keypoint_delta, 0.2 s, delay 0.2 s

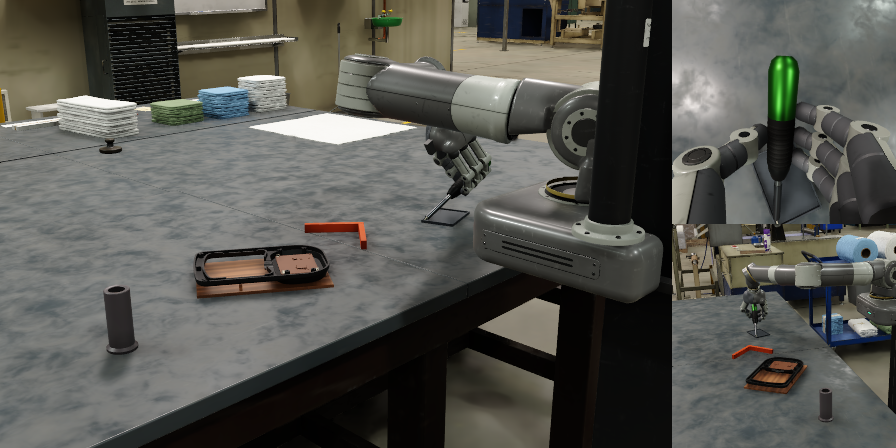R 302 457 1814, 41 87 29, 59 0 -81, 24, tips 0 -28 175, 30 19 177, 0 19 178, -30 19 178. Base. Camera 542, 0 30 95, 100 1 0

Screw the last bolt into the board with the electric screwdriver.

R495500495509500489492500514t500521493i500488495m500487495r500488496
